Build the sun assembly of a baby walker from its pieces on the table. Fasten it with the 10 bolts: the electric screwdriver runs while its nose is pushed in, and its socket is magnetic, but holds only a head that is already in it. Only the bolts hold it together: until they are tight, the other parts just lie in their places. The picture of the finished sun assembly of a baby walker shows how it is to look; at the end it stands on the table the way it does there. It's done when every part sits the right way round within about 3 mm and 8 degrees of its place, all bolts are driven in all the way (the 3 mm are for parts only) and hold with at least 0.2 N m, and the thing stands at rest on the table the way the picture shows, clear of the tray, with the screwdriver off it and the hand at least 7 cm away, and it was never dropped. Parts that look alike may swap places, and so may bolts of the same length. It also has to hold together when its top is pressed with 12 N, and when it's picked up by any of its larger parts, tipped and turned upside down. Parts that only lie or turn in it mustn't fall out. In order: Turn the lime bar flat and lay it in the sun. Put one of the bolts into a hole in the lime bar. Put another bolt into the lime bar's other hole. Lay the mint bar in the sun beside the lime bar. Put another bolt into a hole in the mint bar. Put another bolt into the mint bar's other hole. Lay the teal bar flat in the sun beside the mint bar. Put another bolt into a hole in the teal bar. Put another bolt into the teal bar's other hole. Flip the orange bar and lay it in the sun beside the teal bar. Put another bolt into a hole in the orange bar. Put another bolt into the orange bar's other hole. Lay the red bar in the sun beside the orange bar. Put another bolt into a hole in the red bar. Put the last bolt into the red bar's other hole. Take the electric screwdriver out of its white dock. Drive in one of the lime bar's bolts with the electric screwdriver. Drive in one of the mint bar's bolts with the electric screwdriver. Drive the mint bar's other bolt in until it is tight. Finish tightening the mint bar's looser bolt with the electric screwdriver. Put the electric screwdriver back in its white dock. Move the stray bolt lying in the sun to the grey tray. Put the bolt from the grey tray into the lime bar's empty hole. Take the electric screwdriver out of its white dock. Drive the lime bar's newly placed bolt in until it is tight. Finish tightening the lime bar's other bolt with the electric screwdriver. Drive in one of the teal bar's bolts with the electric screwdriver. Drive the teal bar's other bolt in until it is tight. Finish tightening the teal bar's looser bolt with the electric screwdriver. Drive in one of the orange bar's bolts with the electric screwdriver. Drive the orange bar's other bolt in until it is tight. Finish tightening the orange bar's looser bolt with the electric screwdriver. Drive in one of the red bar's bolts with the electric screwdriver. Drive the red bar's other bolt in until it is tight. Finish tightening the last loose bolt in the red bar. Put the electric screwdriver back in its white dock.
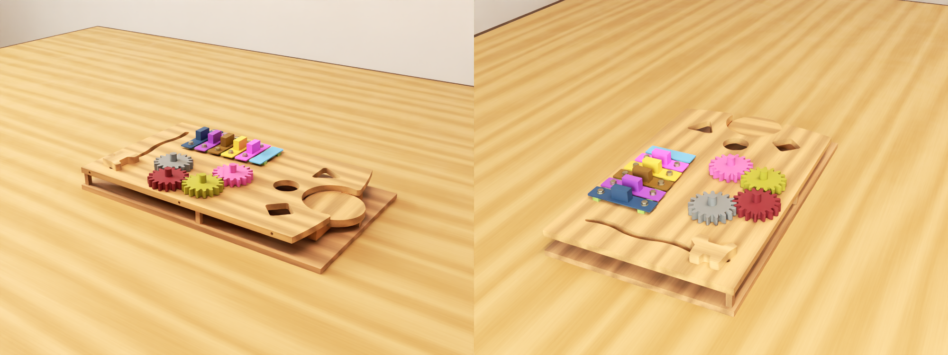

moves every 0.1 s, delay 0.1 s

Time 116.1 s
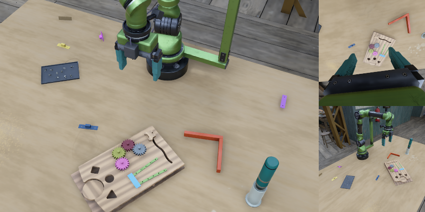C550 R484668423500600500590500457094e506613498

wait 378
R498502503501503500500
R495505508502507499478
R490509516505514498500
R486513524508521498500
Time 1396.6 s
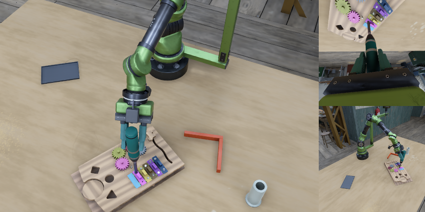C550 R479698379492583445599500486037e520620473

hold
hold
hold
hold
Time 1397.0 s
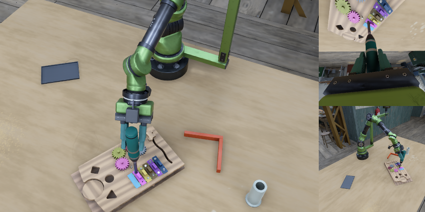C550 R479698379492583445599500486037e520620473

hold
hold
hold
hold
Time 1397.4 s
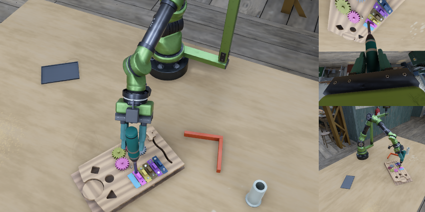C550 R479698379492583445599500486037e520620473

hold
hold
hold
hold
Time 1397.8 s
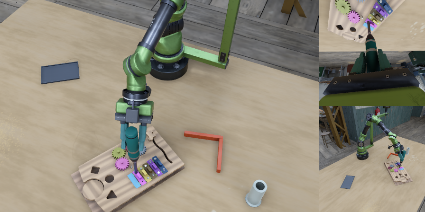C550 R479698379492583445599500486037e520620473

hold
hold
hold
hold
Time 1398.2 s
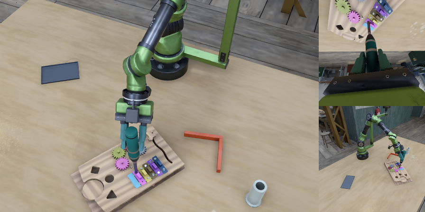C550 R479698379492583445599500486037e520620473

hold
hold
hold
hold
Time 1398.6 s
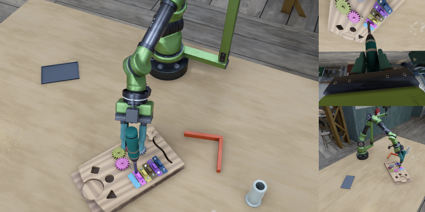C550 R479698379492583445599500486037e520620473

hold
hold
hold
hold
hold
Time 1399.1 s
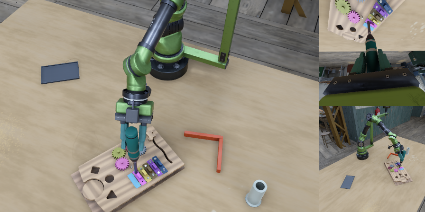C550 R479698379492583445599500486037e520620473

hold
hold
hold
hold
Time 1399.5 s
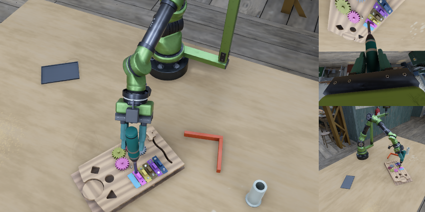C550 R479698379492583445599500486037e520620473

hold
hold
hold
hold
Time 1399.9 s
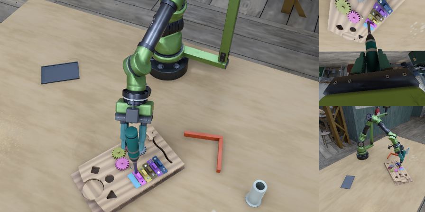C550 R479698379492583445599500486037e520620473

hold
hold
hold
hold
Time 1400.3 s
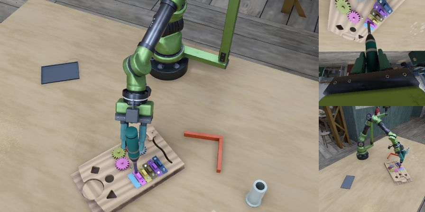C550 R479698379492583445599500486037e520620473

hold
hold
hold
hold
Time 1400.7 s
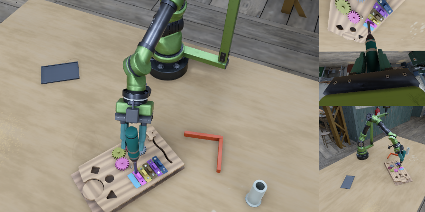C550 R479698379492583445599500486037e520620473

hold
hold
hold
hold
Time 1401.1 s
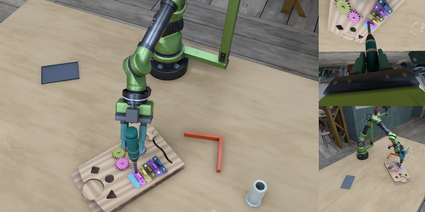C550 R479698379492583445599500486037e520620473

hold
hold
hold
hold
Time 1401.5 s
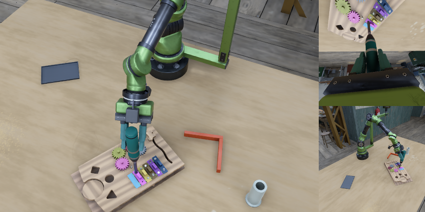C550 R479698379492583445599500486037e520620473

hold
hold
hold
hold
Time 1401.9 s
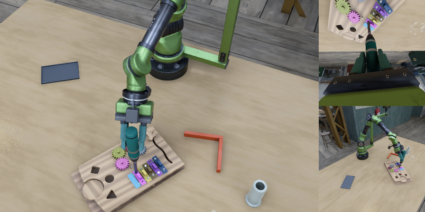C550 R479698379492583445599500486037e520620473

hold
hold
hold
hold
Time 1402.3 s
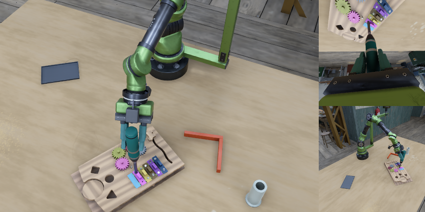C550 R479698379492583445599500486037e520620473

hold
hold
hold
hold
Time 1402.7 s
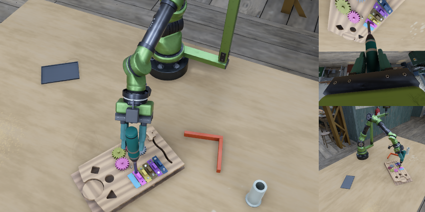C550 R479698379492583445599500486037e520620473

R500501501
R500503501
R500504501
R500506501
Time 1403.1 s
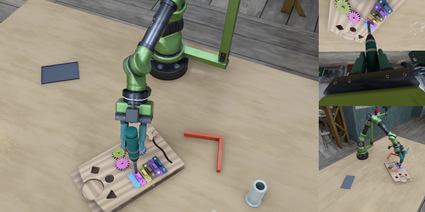C550 R479698379492583445599500486037e520620474

R500506501
R501505501
R501505501
R500506501501500500500
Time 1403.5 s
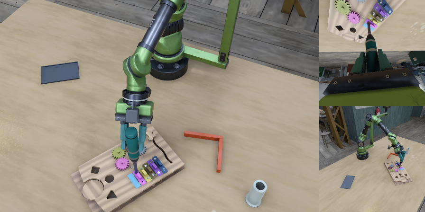C550 R479699379492583444599500486037e519620474

R500506501
R501506501
hold
R501506501
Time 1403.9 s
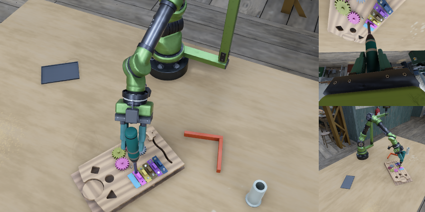C550 R479699379492583444599500485037e519620474

hold
hold
R501504500
R501502500
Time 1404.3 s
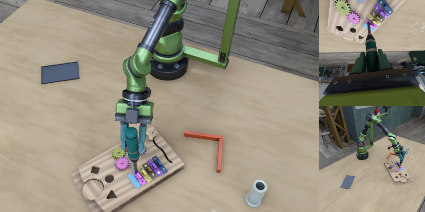C550 R479699380492582444599500485037e519620474

R501500499
R501500499
R501500500
hold
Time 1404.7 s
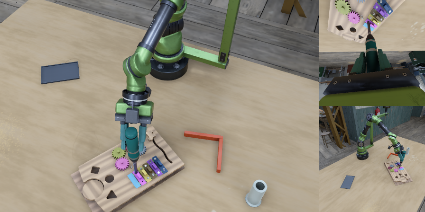C550 R479699379492583445599500486037e520621473

hold
hold
hold
hold
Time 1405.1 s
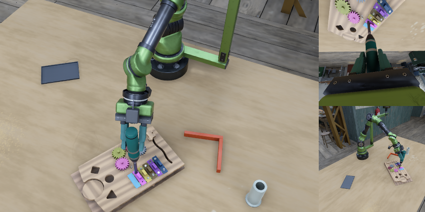C550 R479699379492583445599500486037e520621473

hold
hold
hold
hold
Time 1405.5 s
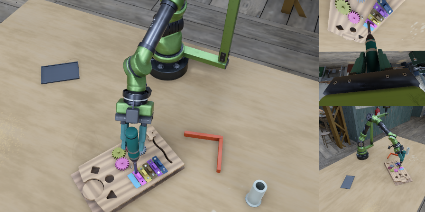C550 R479699379492583445599500486037e520621473

hold
R500501500
hold
hold
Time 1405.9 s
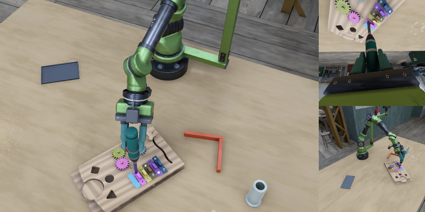C550 R479699379492583445599500486037e520621473

hold
hold
hold
hold
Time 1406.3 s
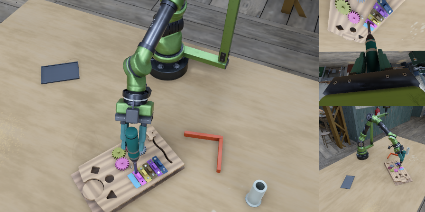C550 R479699379492583445599500486037e520621473

hold
hold
hold
hold
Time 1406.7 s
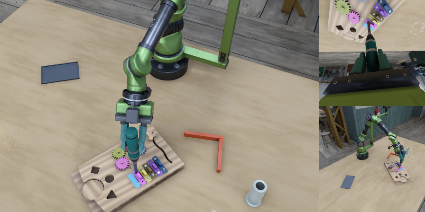C550 R479699379492583445599500486037e520621473

hold
hold
hold
hold
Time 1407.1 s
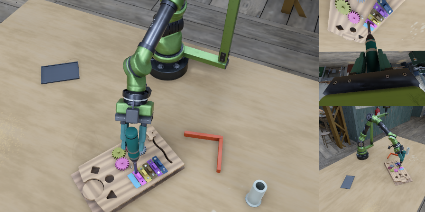C550 R479699379492583445599500486037e520621473

hold
hold
hold
hold
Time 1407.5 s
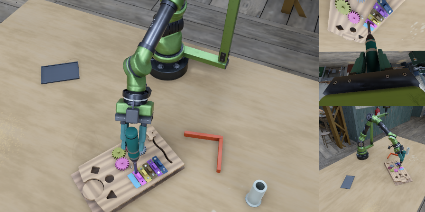C550 R479699379492583445599500486037e520621473

hold
hold
hold
hold
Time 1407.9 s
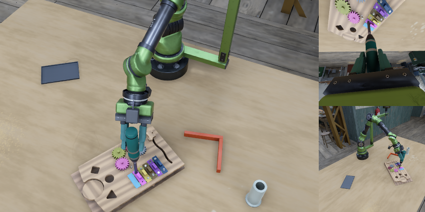C550 R479699379492583445599500486037e520621473

hold
hold
R499500500500500499500
R497500500500500498500
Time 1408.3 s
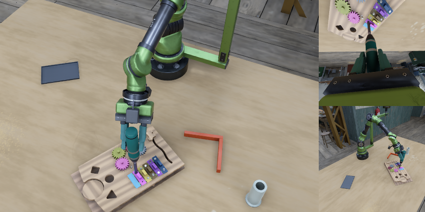C550 R479699379492583445599500486037e520621473

R493500500500500495500
R489501501499500491500
R486501502498500489500
R486502502498500489500
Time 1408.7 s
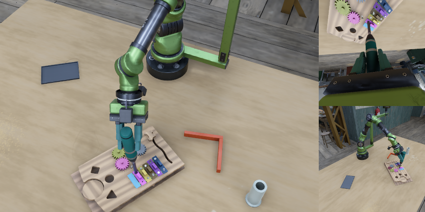C550 R476699380499583444599492486037e515621472

R486503502498500489500
R485503502498500488500
R486504502498500488500
R487505502498501489500
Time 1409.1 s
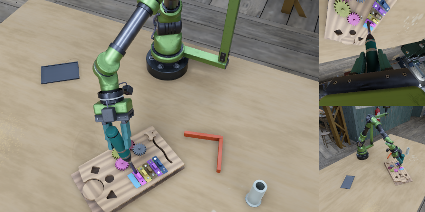C550 R469700381514580441595473487037e507622469

R490504502499501492500
R494503501500500496500
R497501500
R499500500500500500500
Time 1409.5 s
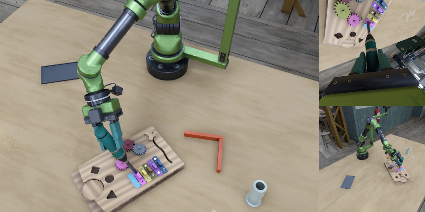C550 R465701381524576439591461487037e501624466

R499499500
R499498500
R499497500
R499495500
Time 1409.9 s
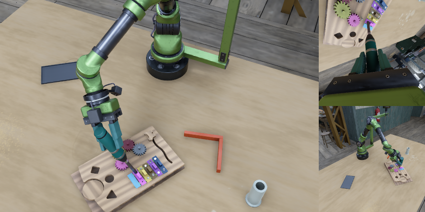C550 R465701381525576440591460488037e501624466

R500494500
R500493500
R504490499500500503500
R509486498501500507500
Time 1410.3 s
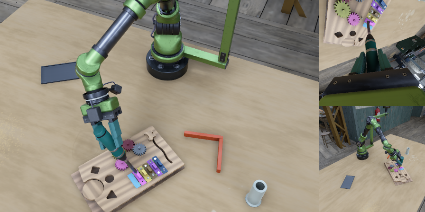C550 R465699381524576440591461487037e501624466

R517486496501500510500
R523490495502500513500
R528496495502500516500
R531499494502500516500
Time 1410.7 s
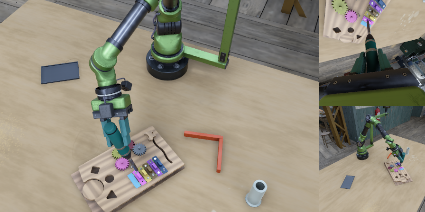C550 R472694380512580442596476486037e509621471

R529500494502500514500
R524501495501500511500
R516502497501500507500
R507500499
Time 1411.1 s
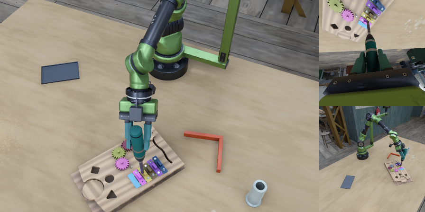C550 R484695377494583444599498486037e520620475

hold
hold
hold
hold
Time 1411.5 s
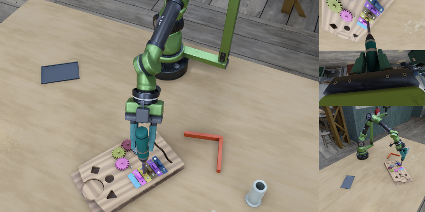C550 R486695377492583445599500486037e521620475

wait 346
R501500499499501500500
R502500498499503500500
R504500496500505500500
R506499494500507501500
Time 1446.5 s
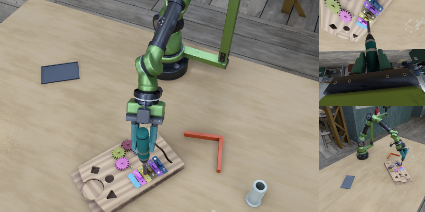C550 R486695376490583445598500483037e522620475

R506501494500507501500
R504502496500505500500
R501502498500503500500
R500502499500502500500
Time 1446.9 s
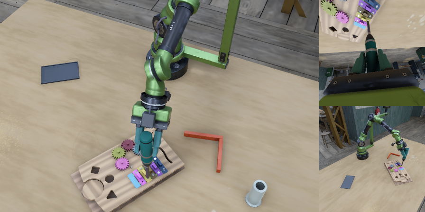C550 R488696374485583446597500474037e527623472

R500502500
R500502501
hold
R500500501499501500500
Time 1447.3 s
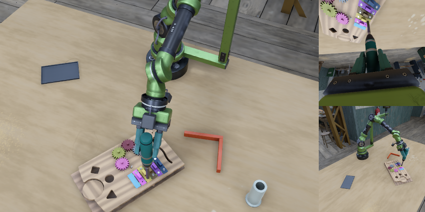C550 R488698374484583447596500473037e528623471

R501500501499497500500
R503500502499489501500
R503500503498483502500
R504500504498482503500
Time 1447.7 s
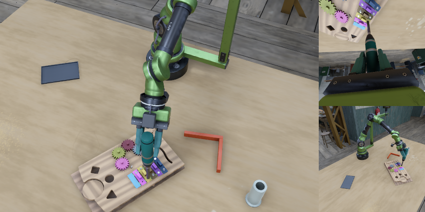C550 R489698375489582444599501483037e526622473

R504500503498482503500
R503501503499482503500
R503501503499482503500
R503501503499482503500
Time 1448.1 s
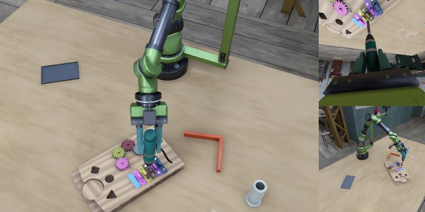C550 R491698376500580441600505508037e518619476

R503501502499482503500
R502500501500482502500
R501498500501482502500
R501498500501482502500
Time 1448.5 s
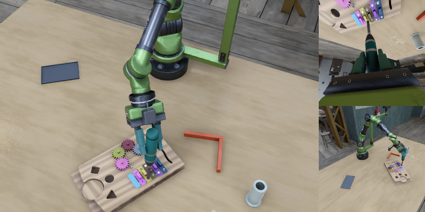C550 R492698377516580443592509538037e512619475

R500499501501482501500
R500499501501483501500
R500499500501483501500
R500500500501482501500
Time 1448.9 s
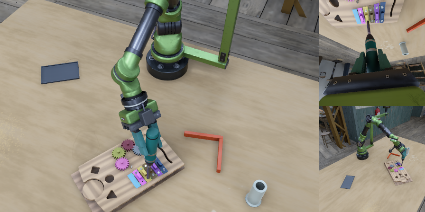C550 R492698377529582451578510562037e509621471

R500500500500486501500
hold
R500499499500499500500
R498499498501500499500
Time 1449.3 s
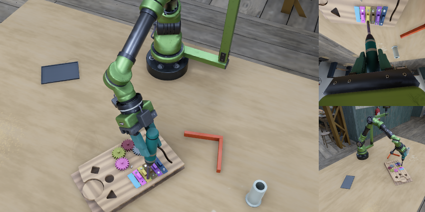C550 R492698377536583456567510574037e506623467

R496499496502504497500
R496498495502510497500
R496498495502514497500
R497498496502515497500
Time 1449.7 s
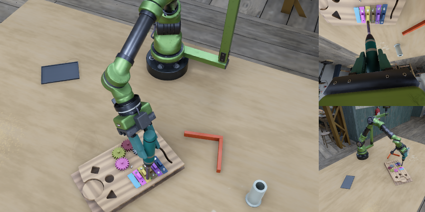C550 R491698375534583456574505567037e506624465

R496498497501515497500
R497498497501516498500
R498498498501516499500
R499499499500516500500
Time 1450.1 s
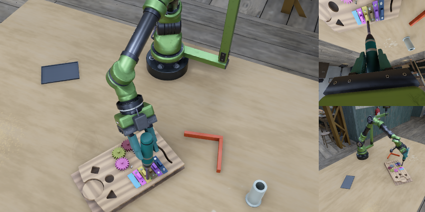C550 R489698374526583450588501547037e508623467

R499499500500516500500
R499499500500515499500
R499499500499515500500
R499499500500516500500
